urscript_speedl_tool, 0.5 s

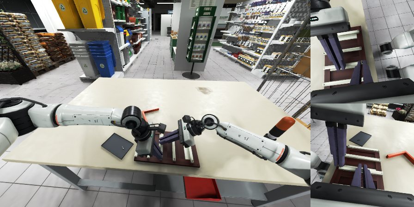R 36 495 314, -75 66 7, 9 0 100, 7. L 21 486 233, 38 92 -4, -10 0 -100, 6. Base. Head 4 38. Camera 533, 0 61 79, 100 0 0

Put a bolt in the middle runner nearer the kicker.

speedl(in_tool([0.000, 0.000, 0.000, 0.00, 0.00, 0.00]), a=5) # right
rq_move(238) # right
speedl(in_tool([-0.008, -0.002, 0.016, 0.00, 0.00, 0.00]), a=5) # left
rq_move(255) # left
set_base([0.000, 0.000, 0.000])
set_head([0.00, 0.00])
